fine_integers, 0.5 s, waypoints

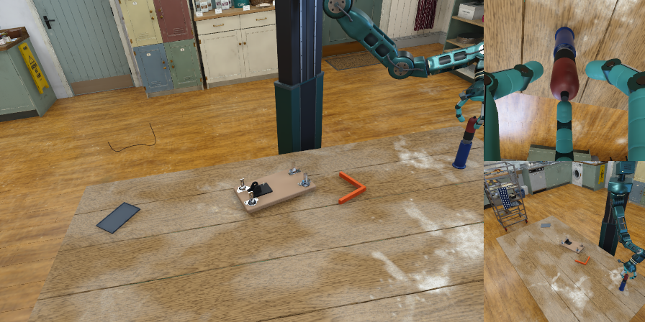R 569 190 209, 0 0 -100, -63 77 0, 52, tips 0 -34 152, 30 17 152, -30 17 152. Base. Camera 897 -1123 870, -67 48 -56, 64 76 -11
56857,19043,20912,-10580,29557,-6,5235,0,-3427,15229,2994,1729,15243,-2995,1729,15201,0,0,0

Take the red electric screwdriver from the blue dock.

56652,18965,14328,-10697,29507,-4,5370,0,-3616,15345,3179,1827,15362,-3198,1838,15346,2,0,1
